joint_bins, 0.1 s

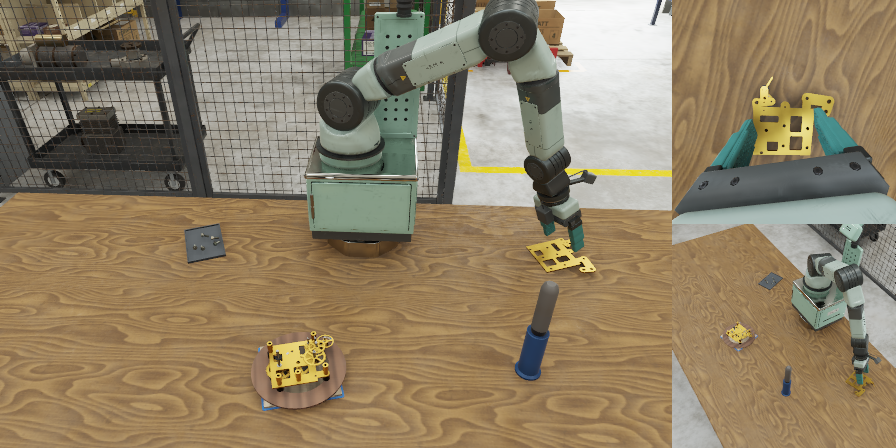R joints -69 55 15 110 39 -6 96, 57 487 58, -6 36 -93, 87 48 14, 80. Camera 1105 63 806, -82 -10 -57, -10 99 -3

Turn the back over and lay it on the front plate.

139 132 140 131 127 120 132 218
